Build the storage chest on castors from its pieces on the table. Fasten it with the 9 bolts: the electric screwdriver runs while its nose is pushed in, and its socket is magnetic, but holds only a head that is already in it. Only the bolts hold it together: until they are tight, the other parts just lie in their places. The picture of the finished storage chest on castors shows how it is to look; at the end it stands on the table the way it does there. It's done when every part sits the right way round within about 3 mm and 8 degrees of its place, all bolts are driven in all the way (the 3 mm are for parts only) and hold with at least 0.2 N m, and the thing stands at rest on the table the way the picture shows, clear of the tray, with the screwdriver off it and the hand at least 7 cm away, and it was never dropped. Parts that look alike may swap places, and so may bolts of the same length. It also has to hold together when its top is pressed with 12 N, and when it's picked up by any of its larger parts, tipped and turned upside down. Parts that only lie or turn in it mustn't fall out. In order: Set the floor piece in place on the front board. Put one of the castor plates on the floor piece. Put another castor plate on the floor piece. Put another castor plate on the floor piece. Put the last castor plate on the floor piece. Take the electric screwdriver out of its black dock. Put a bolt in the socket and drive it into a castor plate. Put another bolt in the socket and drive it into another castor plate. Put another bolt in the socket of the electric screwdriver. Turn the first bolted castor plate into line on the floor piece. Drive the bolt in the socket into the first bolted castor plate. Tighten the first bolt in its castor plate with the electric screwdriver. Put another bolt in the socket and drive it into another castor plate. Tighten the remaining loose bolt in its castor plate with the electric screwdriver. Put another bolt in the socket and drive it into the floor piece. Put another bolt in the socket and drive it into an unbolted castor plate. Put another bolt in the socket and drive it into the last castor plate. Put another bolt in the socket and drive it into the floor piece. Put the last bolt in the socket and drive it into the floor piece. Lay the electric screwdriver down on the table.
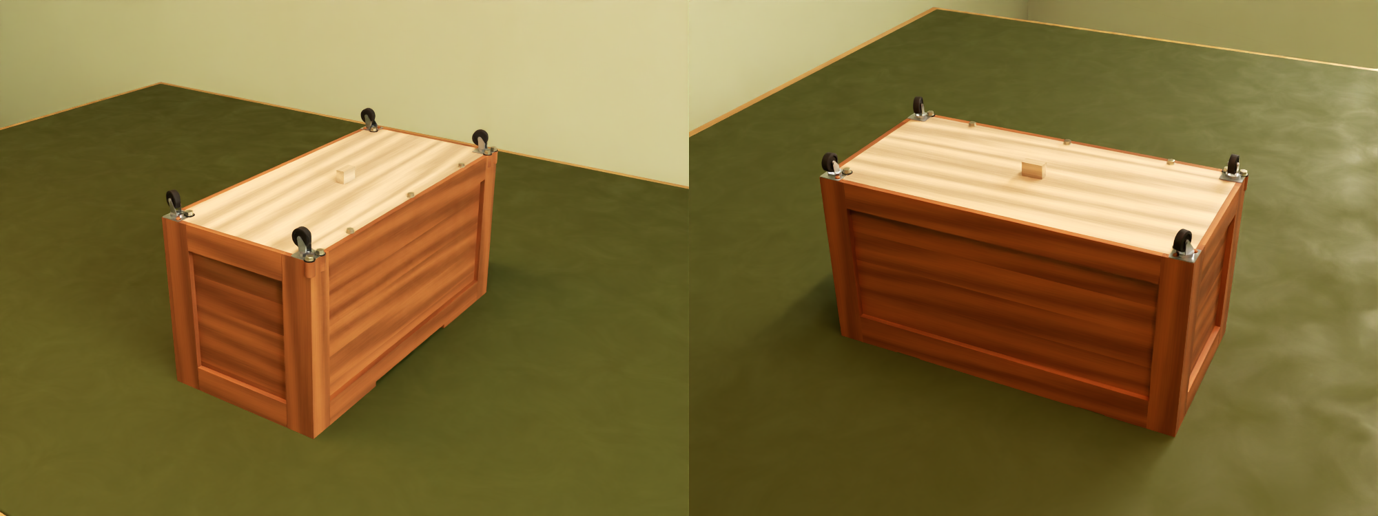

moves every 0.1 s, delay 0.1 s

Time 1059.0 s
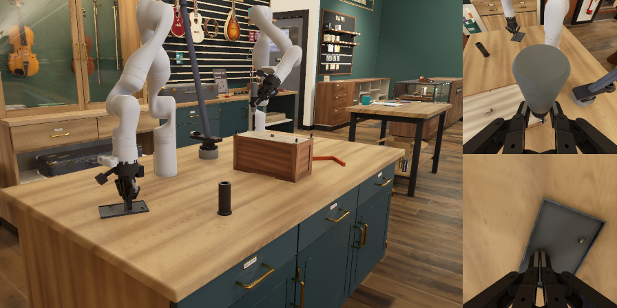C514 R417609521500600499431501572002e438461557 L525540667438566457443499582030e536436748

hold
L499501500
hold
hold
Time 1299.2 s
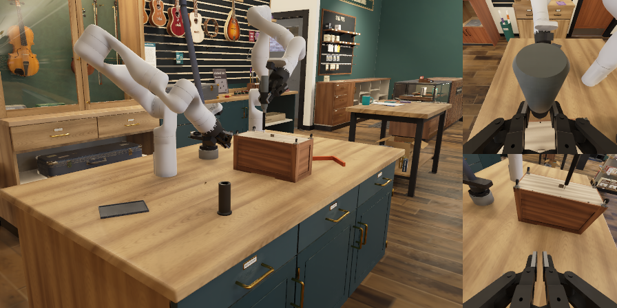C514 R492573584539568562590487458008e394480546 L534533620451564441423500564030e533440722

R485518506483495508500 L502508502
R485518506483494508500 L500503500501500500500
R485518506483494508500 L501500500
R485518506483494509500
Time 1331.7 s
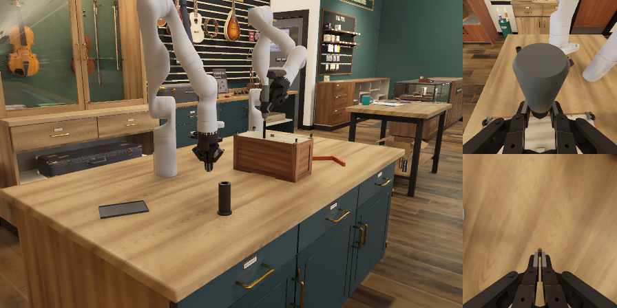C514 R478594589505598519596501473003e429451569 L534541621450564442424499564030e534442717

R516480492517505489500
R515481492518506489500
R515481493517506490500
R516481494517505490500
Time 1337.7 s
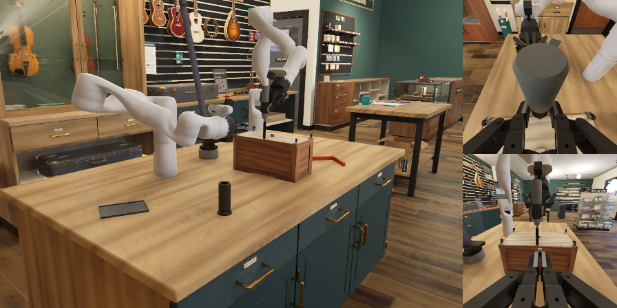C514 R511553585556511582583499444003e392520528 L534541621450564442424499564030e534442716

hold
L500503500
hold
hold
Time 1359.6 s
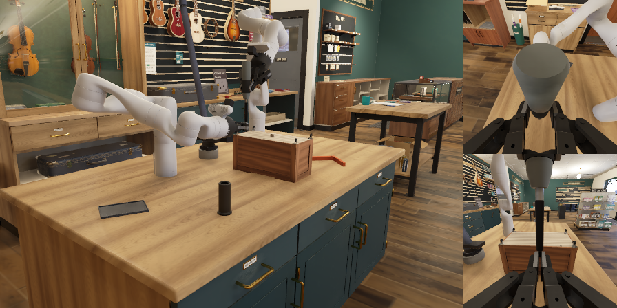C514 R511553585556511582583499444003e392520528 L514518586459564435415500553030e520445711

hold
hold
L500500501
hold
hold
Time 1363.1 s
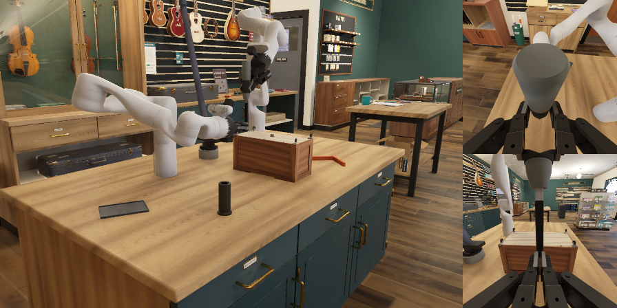C514 R511553585556511582583499444003e392520528 L514518586459564435415500553030e520445711

hold
hold
hold
hold
hold
hold
hold
hold
L500501500
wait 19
L500502500
L500503499
L500504499
L500505499
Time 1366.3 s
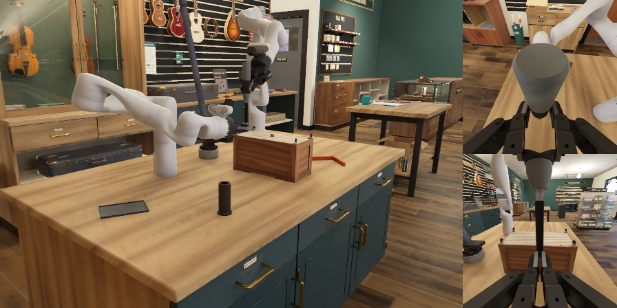C514 R511553585556511582583499444003e392519528 L514519586459564435415500553030e521445710

L500506500
L500507500
hold
hold
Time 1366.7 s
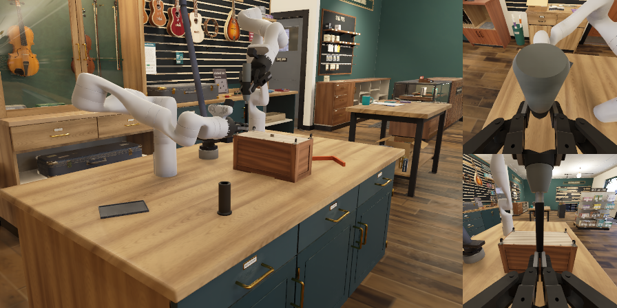C514 R511553585556512582583499444003e392519528 L514520586459564435415499553030e521445710

hold
hold
R501498501500500499495 L498501499
L497500500
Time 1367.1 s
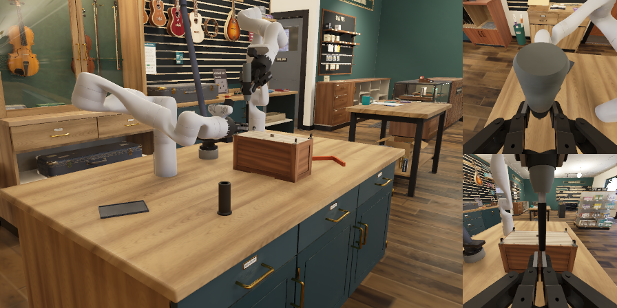C514 R511553585556512582583499444004e392519528 L514519586460564435415500553030e521445711

R500500500500500500500 L500500501500500500500
hold
hold
hold
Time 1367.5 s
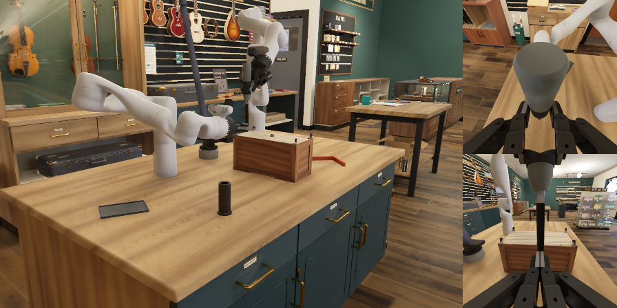C514 R511553585556512582583499444000e392519528 L514519587459564435415500553030e521445711

hold
R499499500
hold
hold
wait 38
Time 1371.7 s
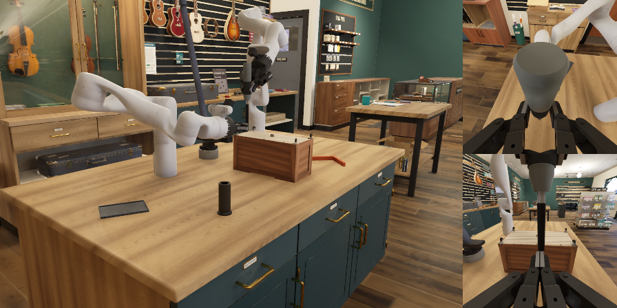C514 R511553585556512582583499444000e392519528 L514519587460564435415500553030e521445711

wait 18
R500499500500500500514 L500500499
R500499500500500500509 L500499499
L500498500
hold
R499500498 L499498501
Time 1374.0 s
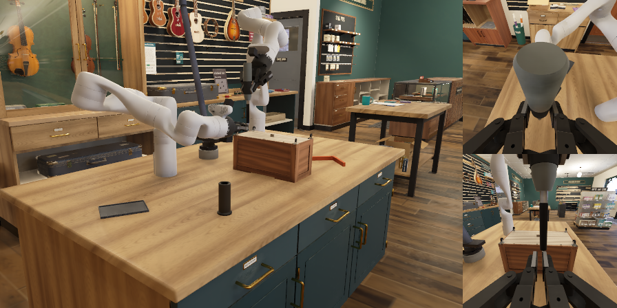C514 R510553585556512582583499444008e392519528 L515519586460564435415501552030e521445711

R497500494 L499496502
R492500487 L500494508500501500500
R485501478499501502500 L501497523499503500500
R479501470498503505500 L502504539500505500500
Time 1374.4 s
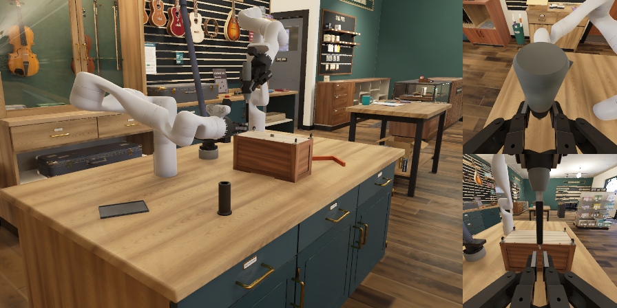C514 R507553580556513582582499443008e389518529 L514518591459564435416501554030e522443715

R473499463496506510500 L502513550500506500500
R469498460494508513500 L503515553500507500500
R467497460493509514500 L503515553501507500500
R466497462493510514500 L502513551501507500500
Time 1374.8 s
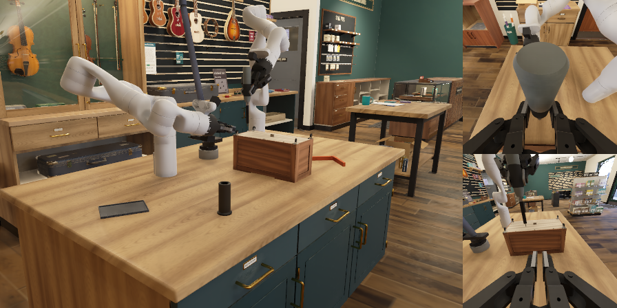C514 R495552564562528573575507434008e380503539 L516524612453564439421501562030e528439729

R466496462493512513500 L501511551501507500500
R466496462494513513500 L501513549501507500500
R465496465494513512500 L501516538501505501500
R464495469494514511500 L500518525501503501500
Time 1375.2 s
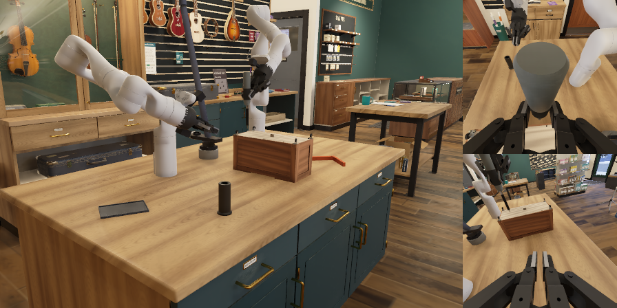C514 R480551548567546558559513421008e373488553 L516530631448564444427501568030e533437740

R462494473495515510500 L500515512501502500500
R462493474495515509500 L501510503
R461493476495516508500 L500506499
R459493478495517507500
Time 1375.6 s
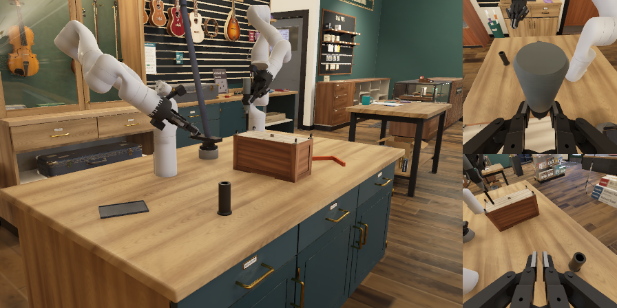C514 R464548537571559539538514409008e368476569 L516535634447565445428500570030e533437738

R456493480495517506500 L500499500
R455493481495517505500
R454494483495518504500
R453495485495518503500
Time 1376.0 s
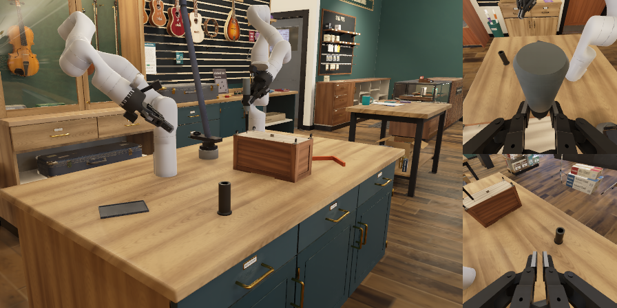C514 R446545529573566516513509401008e364468587 L516535634447565445428500570030e533437738

R453495487495518501500
R454495489496518500500
R457494488496517499500
R462494487496514499500
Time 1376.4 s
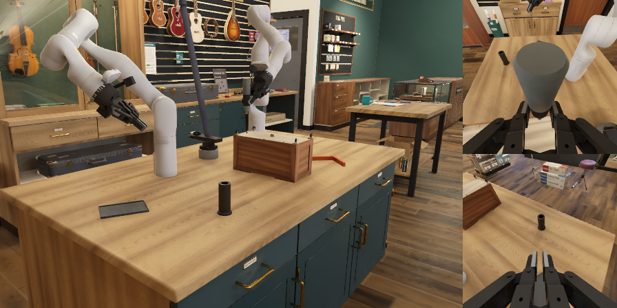C514 R427543524574567492487503401008e360464604 L516535634447565445428500570030e533437738

R468497489497511499500
R476499492498509498500
R483500494498507498500
R490500497
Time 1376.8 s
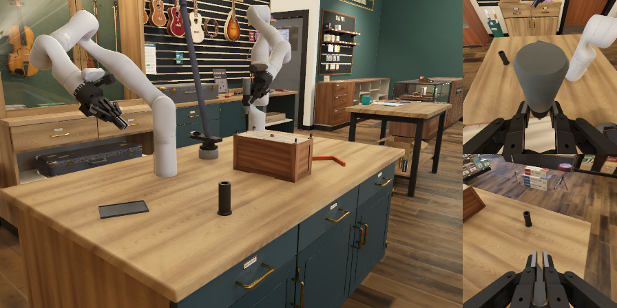C514 R416542520574565480474499404008e358465611 L516535634447565445428500570030e533437738

R496500499
hold
R500500500
hold
R500500500500501500500
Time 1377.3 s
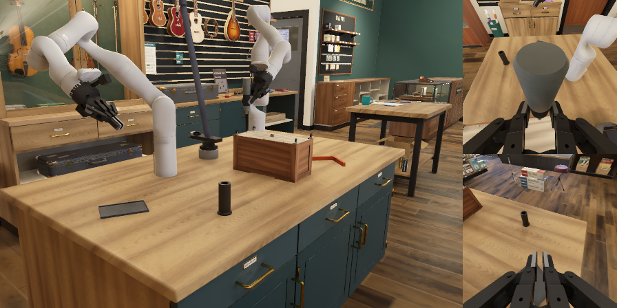C514 R414542520574564479473499404008e357466611 L516535634447565445428500569030e533437738

hold
hold
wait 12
L500500500
L499502501499500501500
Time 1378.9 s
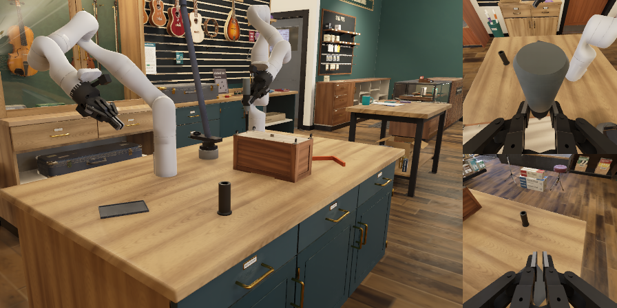C514 R414542520573564478472499404008e358465611 L516535634447565445428500570030e533437738

L498505502
L498507501499500501500
L500507500
L501507501
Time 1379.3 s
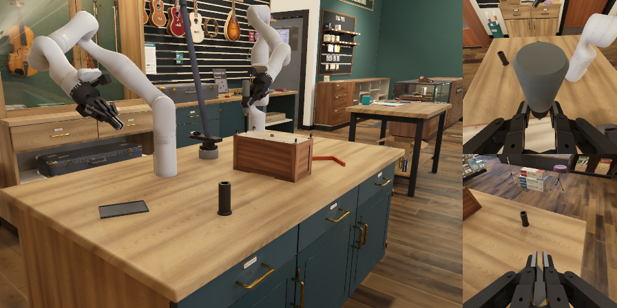C514 R414542520573564478472499404008e358465611 L515538635446564445428500570030e532437735

L500505500
L500503500
hold
hold
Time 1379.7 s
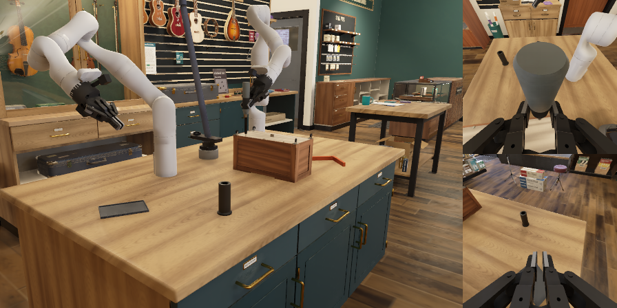C514 R414542520573564478472499404008e358465611 L515539635446563444428500570030e532437735

hold
hold
hold
hold
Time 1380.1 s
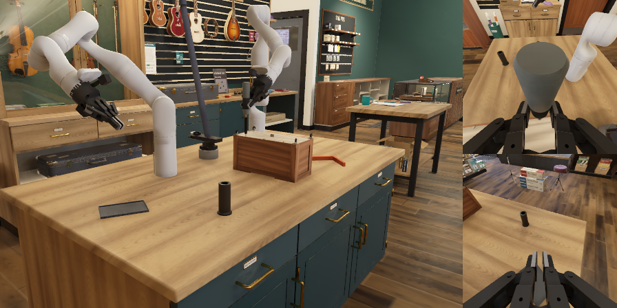C514 R414542520573564478472499404008e358465611 L515539635446563444428500570030e532437735

hold
hold
hold
hold
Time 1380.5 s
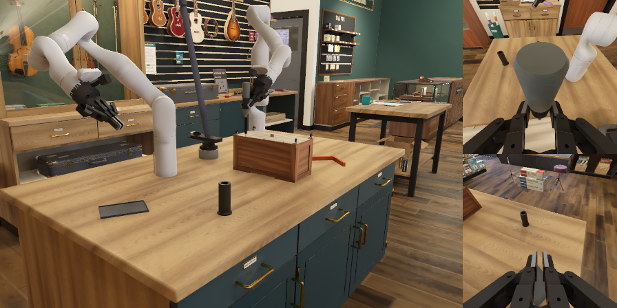C514 R414542520573564478472499404008e358465611 L515539635446563444428500570030e532437735

hold
hold
hold
hold
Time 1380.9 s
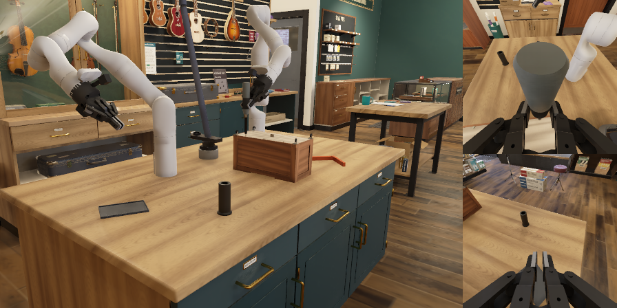C514 R414542520573564478472499404008e358465611 L515539635446563444428500570030e532437735

hold
hold
hold
hold
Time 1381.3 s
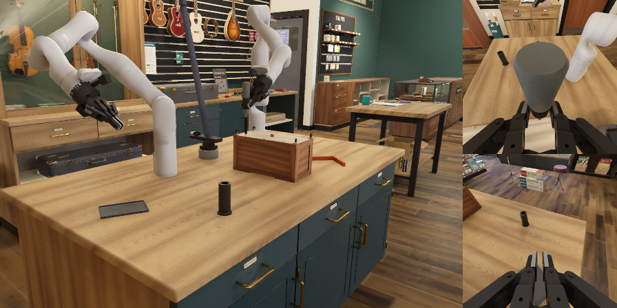C514 R414542520573564478472499404008e358465611 L515539635446563444428500570030e532437735

hold
hold
L500501501
L500500501
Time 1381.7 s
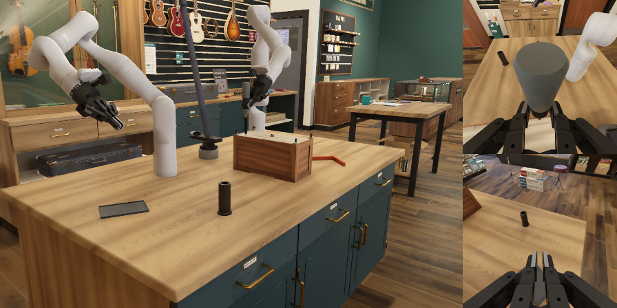C514 R414542520573564478472499404008e358465611 L515538635446563444428500570030e532437735

L499498500
L499497500
L499498501
L500500502
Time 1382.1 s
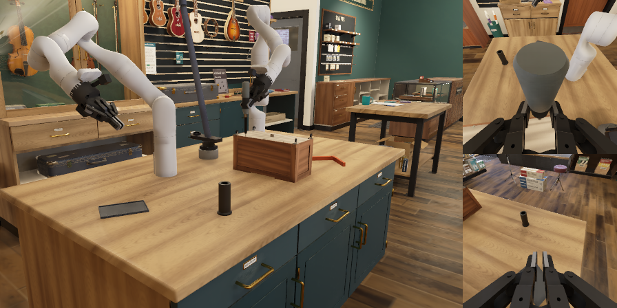C514 R414542520573564478472499404008e358465611 L515538635446564445428500570030e532437736

L500502502
L500501501
L500502501
hold
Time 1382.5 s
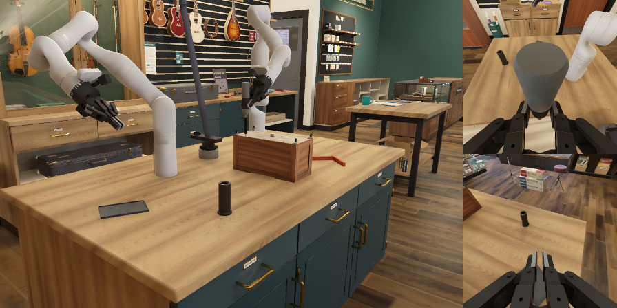C514 R414542520573564478472499404008e358465611 L515539635446563444428500570030e532437735

hold
hold
hold
L500499500
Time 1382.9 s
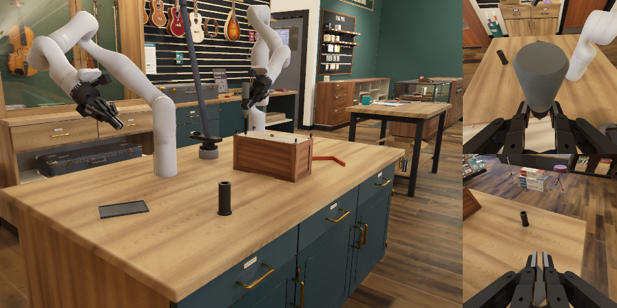C514 R414542520573564478472499404008e358465611 L515539636446563444428500570030e532437735

hold
hold
hold
hold
